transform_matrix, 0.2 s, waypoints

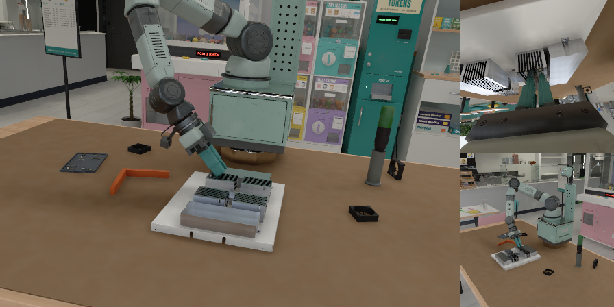R 346 -28 77, 0 64 -77, -100 0 1, 11. Camera 1210 152 428, -93 -17 -33, -20 98 7
matrix: -0.005 -1.000 -0.003 0.346 -0.768 0.002 0.640 -0.028 -0.640 0.006 -0.768 0.077; gripper: 0.011

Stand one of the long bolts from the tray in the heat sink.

matrix: -0.002 -1.000 -0.006 0.343 -0.768 -0.002 0.640 -0.032 -0.640 0.006 -0.768 0.091; gripper: 0.021
